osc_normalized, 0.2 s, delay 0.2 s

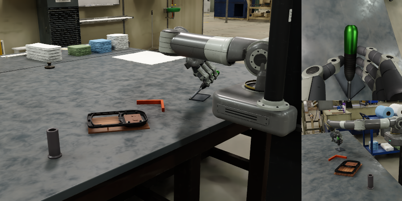R 598 -385 86, -34 -44 -83, -94 25 25, 24, tips 0 -28 175, 30 19 177, 0 19 178, -30 19 178. Base. Camera -533 1065 542, 70 -64 -30, -68 -73 -1

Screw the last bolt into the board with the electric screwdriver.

[0.005, 0.004, -0.002, 0.006, 0.125, -0.062, 0.88, 0.000, 0.000, 0.000, 0.000, 0.000, 0.000, 0.000, 0.000, 0.000, 0.000, 0.000, 0.000, 0.000, 0.000, 0.000]
